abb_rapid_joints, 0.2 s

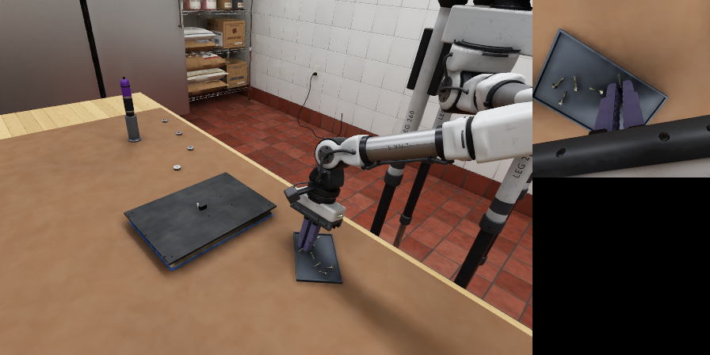R joints -43 103 114 126 109 63 91, 660 -94 17, 24 1 -97, 2 -100 0, 6. Torso joints 609. Base. Camera 1116 233 529, -59 -61 -52, -74 67 6
MoveAbsJ [-42.7,102.8,113.5,125.8,109.1,62.9,90.7], vmax, fine, tool0;
g_MoveTo 6.3;
Set_torso [609.2];
Set_base [0.0,0.0,0.0];

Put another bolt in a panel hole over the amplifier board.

MoveAbsJ [-42.9,103.2,113.1,126.0,108.5,63.0,90.8], vmax, fine, tool0;
g_MoveTo 6.0;
